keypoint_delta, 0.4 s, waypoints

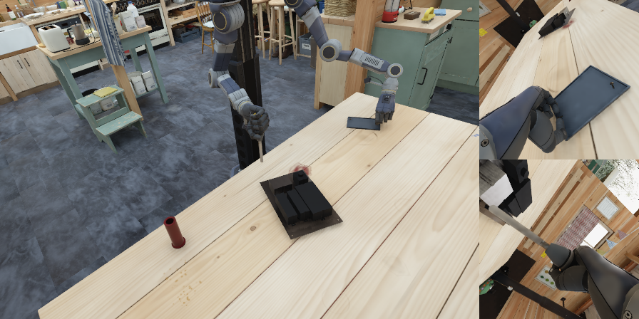R -20 538 798, -31 2 -95, 95 0 -31, 0, tips 36 63 103, 20 35 71, 6 34 70, -9 31 64, -22 32 59. L 571 795 1177, 0 100 0, 46 0 89, 4, tips 17 -34 106, 18 -60 108, 7 -44 74, -10 -40 66, -21 -39 60. Base. Camera 1562, -7 62 78, 99 12 0

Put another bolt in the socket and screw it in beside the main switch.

R500499500500501500500501500t499503499i501509487m500510489r499509485l501509493 L500512500498499496502499504t500500500i500500500m500500500r500500500l500500500 B500500500
